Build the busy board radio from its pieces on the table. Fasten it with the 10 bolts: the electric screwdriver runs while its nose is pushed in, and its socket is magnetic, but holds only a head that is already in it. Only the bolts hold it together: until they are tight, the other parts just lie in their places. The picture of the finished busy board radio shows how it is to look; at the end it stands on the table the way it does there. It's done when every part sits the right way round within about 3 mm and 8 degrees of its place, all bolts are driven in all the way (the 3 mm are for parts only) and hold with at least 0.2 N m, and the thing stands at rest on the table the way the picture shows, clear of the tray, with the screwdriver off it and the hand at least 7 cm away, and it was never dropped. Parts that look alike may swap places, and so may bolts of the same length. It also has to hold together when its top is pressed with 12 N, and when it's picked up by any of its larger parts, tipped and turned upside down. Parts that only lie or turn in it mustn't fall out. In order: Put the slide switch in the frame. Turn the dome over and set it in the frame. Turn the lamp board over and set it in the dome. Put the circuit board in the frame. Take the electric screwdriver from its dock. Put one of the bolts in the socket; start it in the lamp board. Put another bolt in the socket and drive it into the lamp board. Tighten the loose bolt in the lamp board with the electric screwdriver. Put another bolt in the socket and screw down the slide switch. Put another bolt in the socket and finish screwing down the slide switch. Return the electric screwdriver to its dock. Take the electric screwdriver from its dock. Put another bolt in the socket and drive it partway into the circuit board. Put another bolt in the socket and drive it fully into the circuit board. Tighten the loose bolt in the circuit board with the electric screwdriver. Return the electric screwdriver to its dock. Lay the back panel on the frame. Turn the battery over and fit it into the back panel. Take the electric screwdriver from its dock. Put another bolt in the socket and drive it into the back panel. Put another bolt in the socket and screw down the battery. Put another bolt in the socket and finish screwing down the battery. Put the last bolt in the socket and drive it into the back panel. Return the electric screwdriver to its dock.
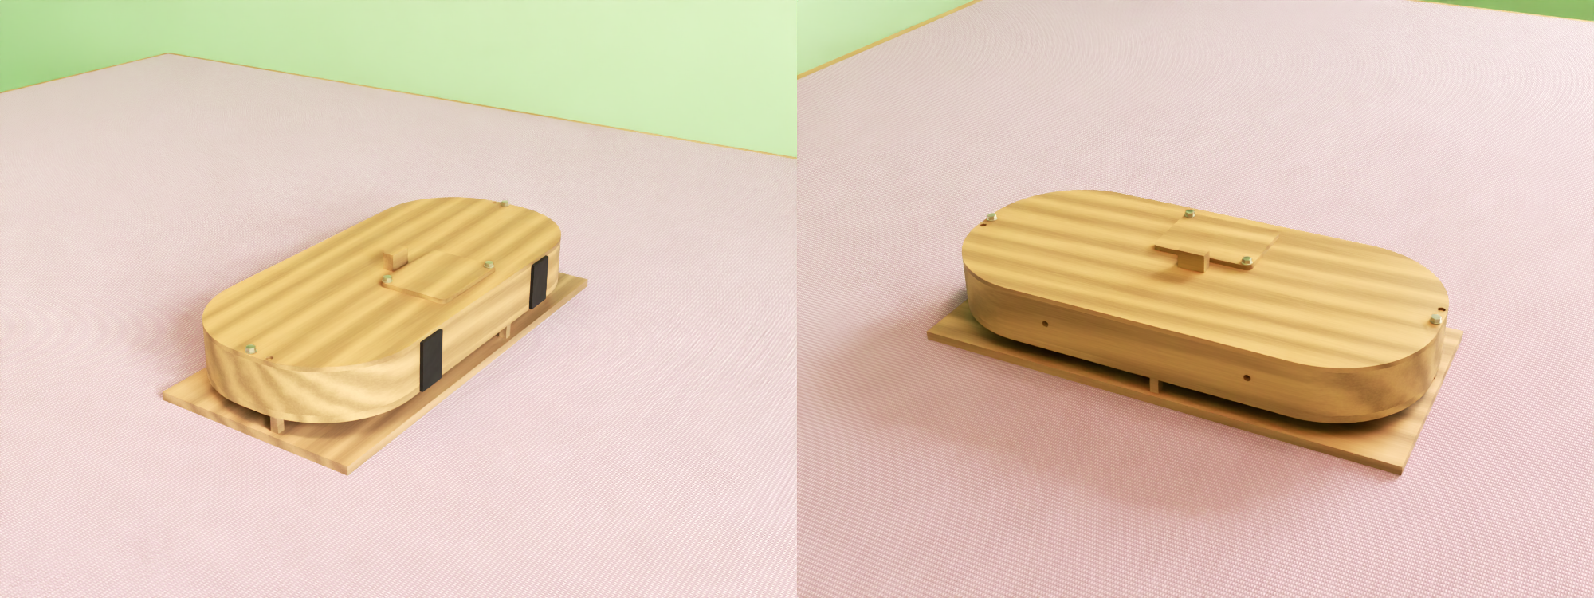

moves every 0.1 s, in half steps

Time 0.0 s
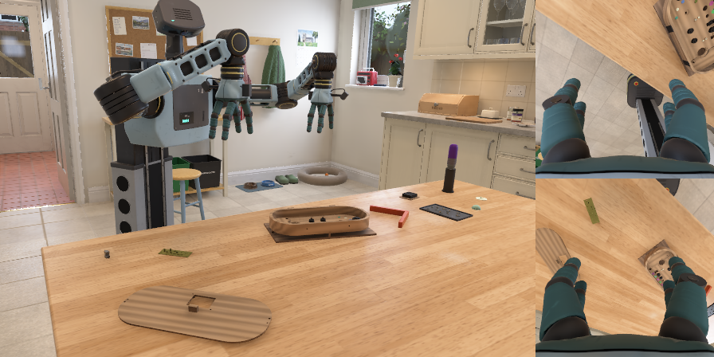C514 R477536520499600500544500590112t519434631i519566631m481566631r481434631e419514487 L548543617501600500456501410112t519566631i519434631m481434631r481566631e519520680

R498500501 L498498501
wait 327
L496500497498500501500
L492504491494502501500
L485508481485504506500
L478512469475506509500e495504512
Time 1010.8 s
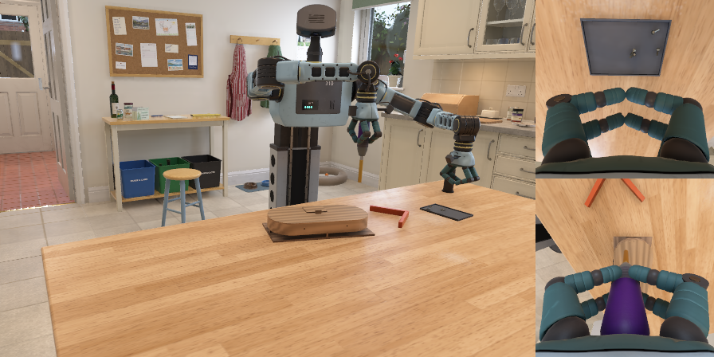C514 R576551568500600499523499403006t519489608i519512608m481514609r481487608e503498594 L672593606500600499441500581000t518509607i519493605m481493606r481507606e666536683

Lm500497502r500503502
hold
hold
L497500502500502500500
L496504500500510500500
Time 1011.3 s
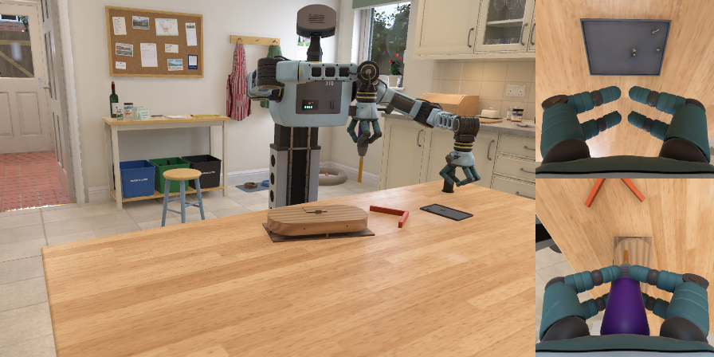C514 R576551568500600499523499403006t519489608i519512608m481514609r481487608e503498594 L672593606500600499441500581008t518512609i519488609m481488609r481512609e666536683

L494512497500522500500
L489526492498544501500
L482540489499564503500
L479554487499586503500
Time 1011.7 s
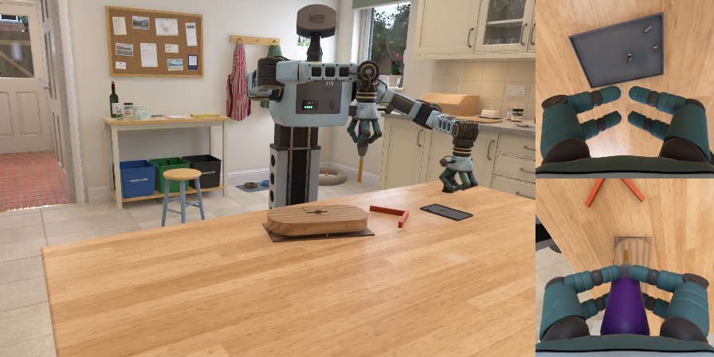C514 R576551568500600499523499403006t519489608i519512608m481514609r481487608e503498594 L670598605499600500466500594008t518512609i519488609m481488609r481512609e665538682

L478560485499598503500
L477558483499596503500
L481550486498584501500
L485534490498562501500
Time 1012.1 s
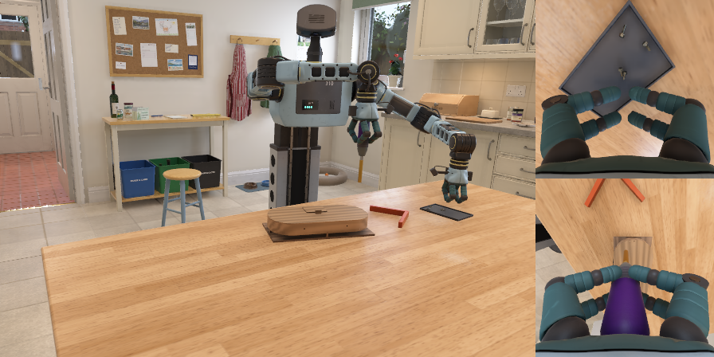C514 R576551568500600499523499403006t519489608i519512608m481514609r481487608e503498594 L667608601497600501520500598008t518512609i519488609m481488609r481512609e662541677

L490522494498542501500
hold
hold
L497498499499502498500
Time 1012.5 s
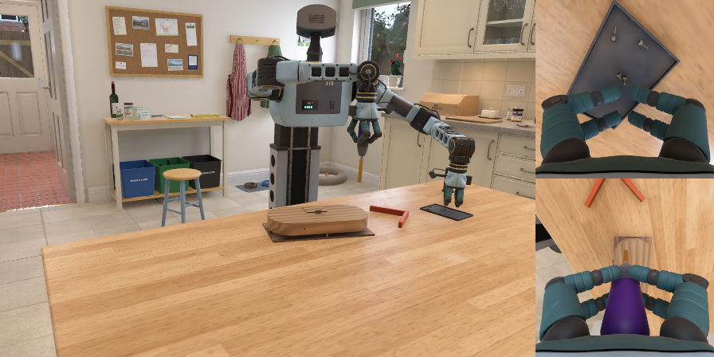C514 R576551568500600499523499403006t519489608i519512608m481514609r481487608e503498594 L666610601496600501532500595008t518512609i519488609m481488609r481512609e661542676

hold
hold
hold
L497498504
hold
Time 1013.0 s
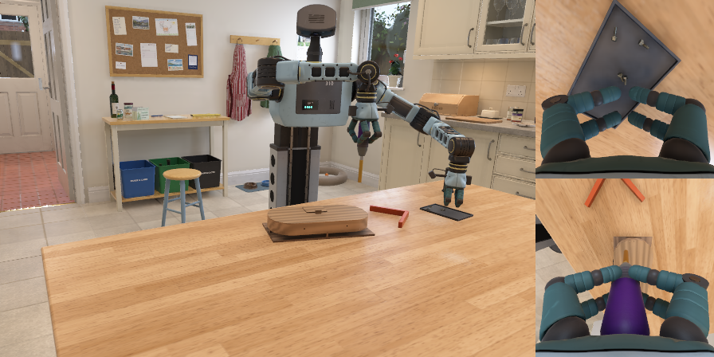C514 R576551568500600499523499403006t519489608i519512608m481514609r481487608e503498594 L666610601497600501533500594008t518512609i519488609m481488609r481512609e661542676

L497496504500498500500e502494495
L499490503500490500500
L503482505500480500500
L506472510500460500500
